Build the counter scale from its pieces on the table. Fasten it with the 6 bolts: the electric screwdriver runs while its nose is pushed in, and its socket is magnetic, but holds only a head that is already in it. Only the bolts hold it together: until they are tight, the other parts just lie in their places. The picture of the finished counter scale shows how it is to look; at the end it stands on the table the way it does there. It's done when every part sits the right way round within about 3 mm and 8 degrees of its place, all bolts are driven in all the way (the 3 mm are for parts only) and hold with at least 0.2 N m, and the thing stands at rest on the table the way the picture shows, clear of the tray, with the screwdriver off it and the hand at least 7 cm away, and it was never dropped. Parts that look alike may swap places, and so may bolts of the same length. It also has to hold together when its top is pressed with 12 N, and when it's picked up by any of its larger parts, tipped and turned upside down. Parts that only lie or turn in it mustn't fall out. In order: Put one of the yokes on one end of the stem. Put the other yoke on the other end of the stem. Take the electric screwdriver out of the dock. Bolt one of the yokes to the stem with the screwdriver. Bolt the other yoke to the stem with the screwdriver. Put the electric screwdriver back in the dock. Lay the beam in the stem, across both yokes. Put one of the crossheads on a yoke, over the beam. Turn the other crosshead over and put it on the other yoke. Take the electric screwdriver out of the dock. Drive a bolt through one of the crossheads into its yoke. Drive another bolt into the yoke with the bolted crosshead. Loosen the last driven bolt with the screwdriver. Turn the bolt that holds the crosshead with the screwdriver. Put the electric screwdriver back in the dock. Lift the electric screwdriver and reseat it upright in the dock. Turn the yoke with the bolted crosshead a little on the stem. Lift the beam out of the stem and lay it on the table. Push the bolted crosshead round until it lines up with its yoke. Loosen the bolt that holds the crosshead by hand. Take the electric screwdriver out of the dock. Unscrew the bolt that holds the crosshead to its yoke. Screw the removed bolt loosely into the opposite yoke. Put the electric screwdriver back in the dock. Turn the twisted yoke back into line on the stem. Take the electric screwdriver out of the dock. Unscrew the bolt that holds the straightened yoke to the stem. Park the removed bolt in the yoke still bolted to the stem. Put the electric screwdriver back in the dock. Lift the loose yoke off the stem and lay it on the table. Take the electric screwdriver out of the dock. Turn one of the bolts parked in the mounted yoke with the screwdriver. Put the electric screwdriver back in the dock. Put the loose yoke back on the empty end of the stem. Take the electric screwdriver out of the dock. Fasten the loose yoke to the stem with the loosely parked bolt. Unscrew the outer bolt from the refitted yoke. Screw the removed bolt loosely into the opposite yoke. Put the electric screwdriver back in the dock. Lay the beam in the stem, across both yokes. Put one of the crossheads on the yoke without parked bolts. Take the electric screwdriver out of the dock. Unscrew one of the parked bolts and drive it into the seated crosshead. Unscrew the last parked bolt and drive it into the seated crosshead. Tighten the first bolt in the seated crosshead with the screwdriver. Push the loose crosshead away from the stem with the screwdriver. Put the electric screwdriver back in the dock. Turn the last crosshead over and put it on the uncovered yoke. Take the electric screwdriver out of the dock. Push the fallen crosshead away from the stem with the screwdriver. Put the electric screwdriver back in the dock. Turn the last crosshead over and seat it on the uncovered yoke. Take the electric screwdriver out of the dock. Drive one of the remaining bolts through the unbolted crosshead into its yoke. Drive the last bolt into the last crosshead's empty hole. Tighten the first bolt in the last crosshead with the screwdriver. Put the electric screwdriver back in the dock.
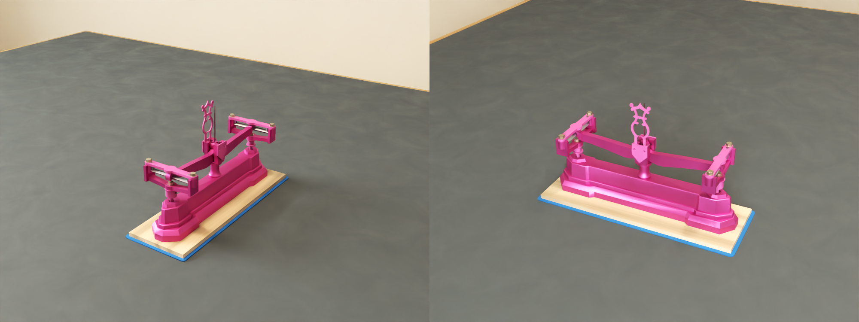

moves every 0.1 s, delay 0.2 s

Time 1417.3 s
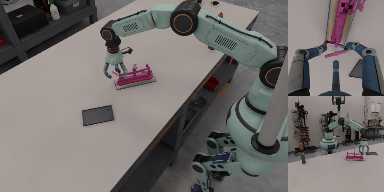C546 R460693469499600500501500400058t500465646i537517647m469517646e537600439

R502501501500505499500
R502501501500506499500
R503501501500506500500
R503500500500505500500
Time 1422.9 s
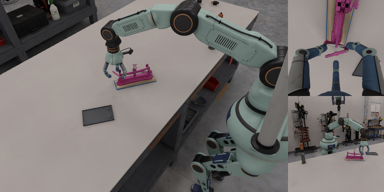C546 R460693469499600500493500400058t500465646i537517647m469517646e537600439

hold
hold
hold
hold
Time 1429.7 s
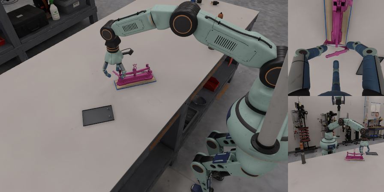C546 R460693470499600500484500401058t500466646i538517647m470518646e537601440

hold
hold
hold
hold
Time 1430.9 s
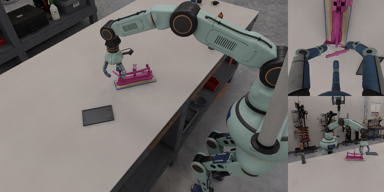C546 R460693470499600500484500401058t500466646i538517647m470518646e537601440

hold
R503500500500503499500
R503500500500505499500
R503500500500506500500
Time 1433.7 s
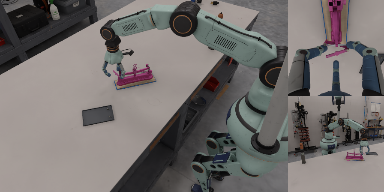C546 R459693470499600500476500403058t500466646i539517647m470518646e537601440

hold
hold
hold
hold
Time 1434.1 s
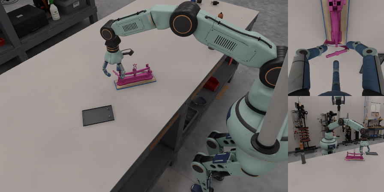C546 R459693470499600500475500403058t500466646i539517647m470518646e537601440

hold
hold
hold
hold
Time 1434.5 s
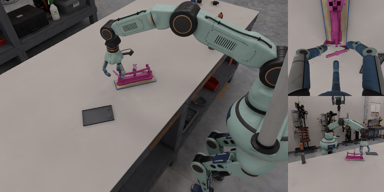C546 R459693470499600500475500403058t500466646i539517647m470518646e537601440

hold
hold
hold
hold
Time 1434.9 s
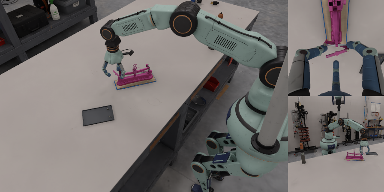C546 R459693470499600500475500403058t500466646i539517647m470518646e537601440

hold
hold
hold
hold
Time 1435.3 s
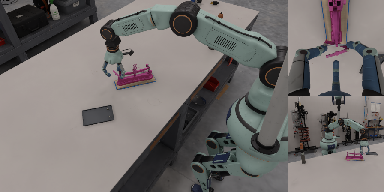C546 R459693470499600500475500403058t500466646i539517647m470518646e537601440

hold
hold
hold
hold
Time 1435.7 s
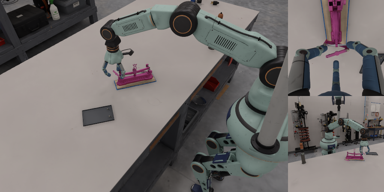C546 R459693470499600500475500403058t500466646i539517647m470518646e537601440

hold
hold
hold
hold
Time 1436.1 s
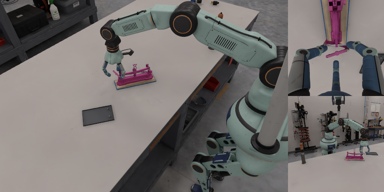C546 R459693470499600500475500403058t500466646i539517647m470518646e537601440

hold
hold
hold
hold
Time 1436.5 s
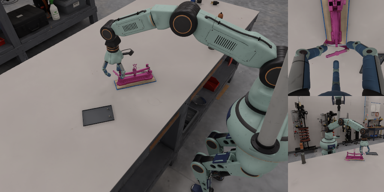C546 R459693470499600500475500403058t500466646i539517647m470518646e537601440

hold
hold
hold
hold
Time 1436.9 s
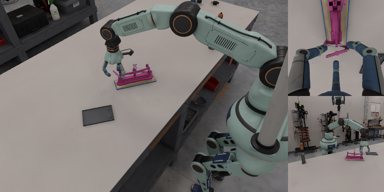C546 R459693470499600500475500403058t500466646i539517647m470518646e537601440

hold
hold
hold
hold
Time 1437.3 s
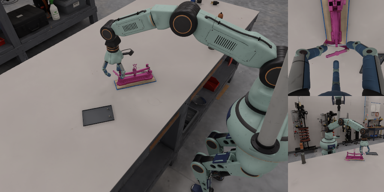C546 R459693470499600500475500403058t500466646i539517647m470518646e537601440

hold
hold
hold
hold
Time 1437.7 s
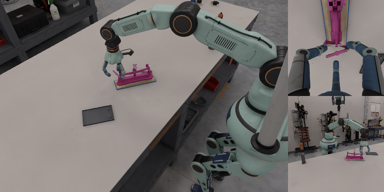C546 R459693470499600500475500403058t500466646i539517647m470518646e537601440

hold
hold
hold
hold
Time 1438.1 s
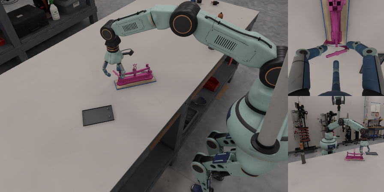C546 R459693470499600500475500403058t500466646i539517647m470518646e537601440

R503501499500501499500
R503501499500500499500
R503501498500498499500
R503501498499495499500
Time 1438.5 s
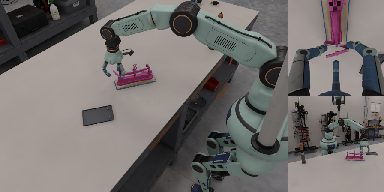C546 R459693470499600501476500403058t500466646i539517647m470518646e537601440

R503501498499494500500
R502501499500494500500
R501500499500493499500
R501500498500492499500
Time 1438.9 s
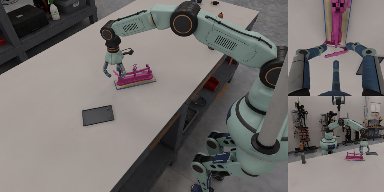C546 R460693469499600500484500401057t500465646i535518647m470518646e537601440

R500499498500491500500i497499500
R500499499500490501500i499500500m499500500
R501499499500492500500
R501496499500494500500i501501500m498501501
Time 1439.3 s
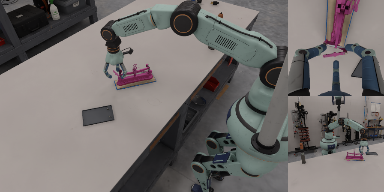C546 R461693469500600500499500400056t500463647i531517647m470518646e537600439

R501493499500496500500
R501490499
R500486500
R499482500
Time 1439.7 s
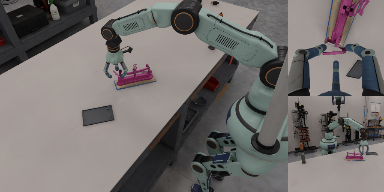C546 R461691468500600500507500400057t500463647i532518647m468518647e538598439

R499482500
R500485500
R500490501
hold
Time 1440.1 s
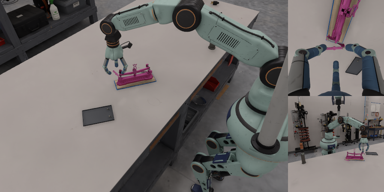C546 R461683468500600500507500400058t500463647i532518647m468519647e539594438

R500500500
hold
hold
R500500500
hold
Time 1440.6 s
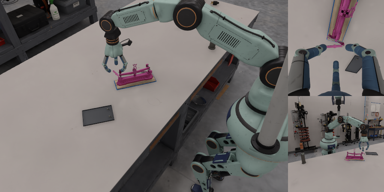C546 R461681468500600500507500400058t500463647i532518647m468519647e539594438

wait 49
R502497500500502500500t500505500i496498500m505497500
R504492501500505501500
R510486504500509502500t500512500i490494500m511494500
R518480507500514502500t500504499i496498499m505497498
R527479510500518502500t500512496i485492495m515491494
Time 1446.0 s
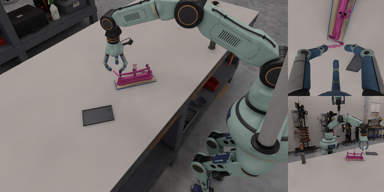C546 R463678469498600500499500400045t500470647i527516647m473515647e542589439

R535480513500522501500t500522490i473485486m527485485
R540487515499524499500t500530484i465480476m534480476
R542498516499525498500t500522488i474485481m526485481
R539508515499524498500t500511495i485492491m515492491
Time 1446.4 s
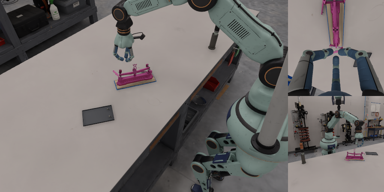C546 R475670474496600501472500404001t500489640i507504638m494503638e549577439

R532514512499522498500t500507498i490495496m511495496
R523516509499518498500t500487507i513509509m487509509
R514514505499512499500
R507510502500507499500t500490504
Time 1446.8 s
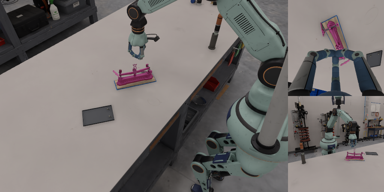C546 R492675480499600500438500421001t500489643i507503641m494502640e558569443

hold
hold
hold
hold
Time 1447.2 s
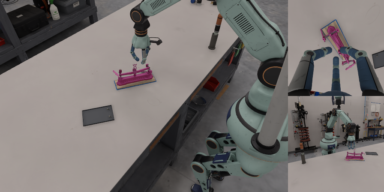C546 R493678481500600500433500425025t500479647i518511647m483510646e558570443

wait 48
R500501500
R500504500
R500508500
R500513501
R500517501
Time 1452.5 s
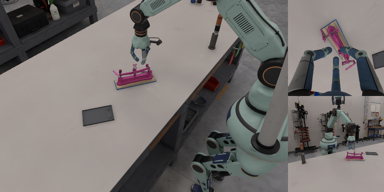C546 R493679481500600500433500425026t500479647i518511647m482510646e557571443

R500520500
R500520500
R499518500
R499516500
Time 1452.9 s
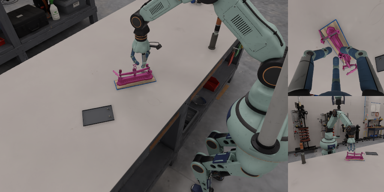C546 R493686481500600500433500425026t500479647i518511647m482510646e555573445

R500514500
R502511500
R502508501
R501506501
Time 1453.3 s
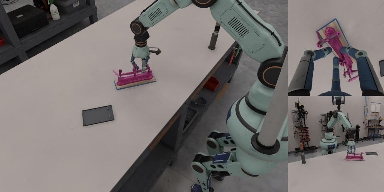C546 R493694481500600500433500425026t500479647i518511647m482510646e553578446

R500505500
R500504499
hold
hold
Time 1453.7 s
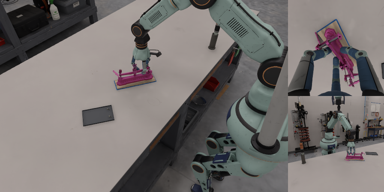C546 R494696481500600500433500425026t500479647i518511647m482510646e552579447

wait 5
Rt500502500i498498499m501499500
Rt500505498i493496497m506497498
Rt500510496i487492494m512493494
Rt500516492i479488488m520488488
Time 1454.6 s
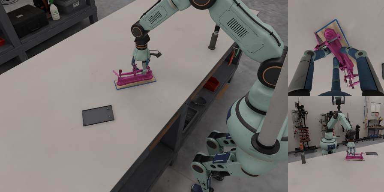C546 R494696481500600500433500425021t500481646i516509646m484509646e552579447

Rt500516491i480489486m521488486
Rt500513494i483490489m516493491
Rt500514492i480488486m516495490
Rt500515492i479488485m517494489
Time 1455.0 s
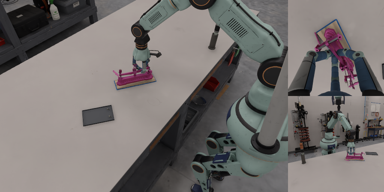C546 R494697481500600500434500425003t500489643i509506643m494499640e552579447

Rt500519488i474485479m522492483
Rt500521486i472483475m524490480
Rt500522485i470483474m525490479
R500499499499501500500
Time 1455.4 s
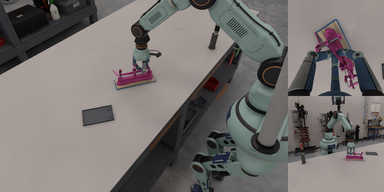C546 R494697481500600500434500425001t500490643i509505643m495499640e552579447

Rt500522485
hold
R500500499
hold
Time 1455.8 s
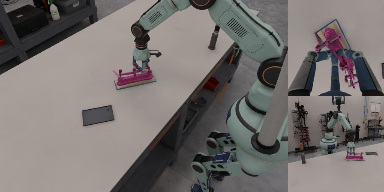C546 R494696481500600499433500426001t500490643i509505643m495499640e552579447

hold
hold
hold
hold
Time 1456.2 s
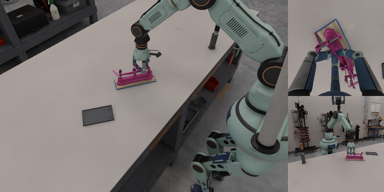C546 R494697481500600499433500426001t500490643i509505643m495499640e552579447

hold
hold
hold
hold
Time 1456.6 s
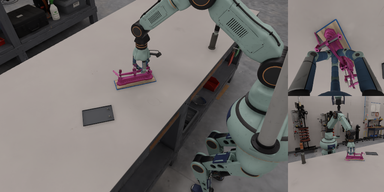C546 R494697481500600499433500426001t500490643i509505643m495499640e552579447

hold
hold
R500499499
R500498499
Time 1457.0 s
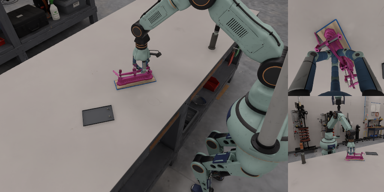C546 R494697481500600499433500426001t500490643i509505643m495499640e552579447

R500497499
R500497499
R500496499
R500495499
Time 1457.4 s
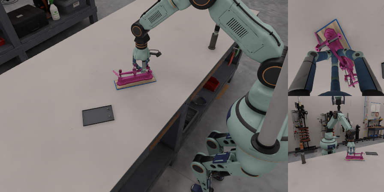C546 R494696481500600499433500426001t500490643i509506643m495499640e552579447

R499496500
R499496501i470482474
R499497501
R499497501
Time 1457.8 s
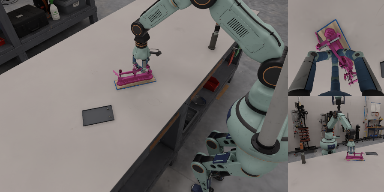C546 R494694481500600499433500426001t500491643i509506643m495499640e553578447

R499497501
R499496502
R499496502
R499495501i469483473
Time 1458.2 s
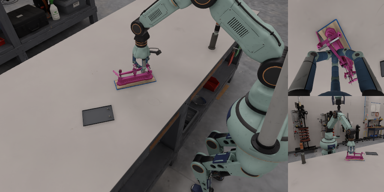C546 R494693482500600499433500426001t500491643i510505644m495500640e553578447

R499494501
R498493502
R498493502
R500500500500500500500
